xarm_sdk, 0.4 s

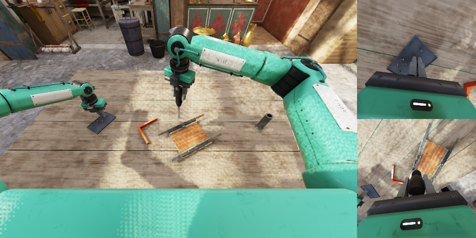R 547 -1 268, -2 1 -100, -50 -86 0, 37. L 623 473 38, 1 -1 -100, 7 -100 1, 2. Base. Head 0 52. Camera 132 2 637, 61 0 -79, 0 -100 0
right.set_servo_cartesian([547.3, -1.5, 268.2, 179.9, 1.1, -30.3])
right.set_gripper_position(289)
left.set_servo_cartesian([623.0, 473.2, 37.7, 179.5, -0.4, 4.2])
left.set_gripper_position(14)
base.move(0.0, 0.0, 0.0)
head.move(0.0, 52.1)

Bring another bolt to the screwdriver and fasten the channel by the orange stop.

right.set_servo_cartesian([530.5, 24.8, 269.5, 180.0, 1.1, -30.3])
right.set_gripper_position(215)
left.set_servo_cartesian([598.9, 397.6, 67.0, 169.8, -11.8, -4.0])
left.set_gripper_position(0)
base.move(0.0, 0.2, 0.0)
head.move(0.1, 52.0)
